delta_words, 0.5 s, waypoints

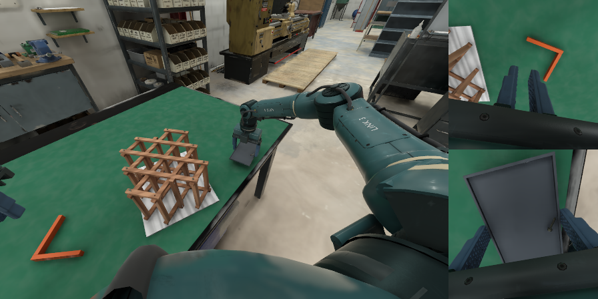R 98 524 550, 1 100 0, 90 -1 -44, 96. L -412 302 145, 0 100 1, -97 0 -23, 16. Base. Head -23 43. Camera 574, 0 69 73, 100 0 0

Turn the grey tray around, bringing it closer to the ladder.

R left 13 up 2 near 9 ccw 34 close 10 L near 1 tipaway 0 B500500500 E501500
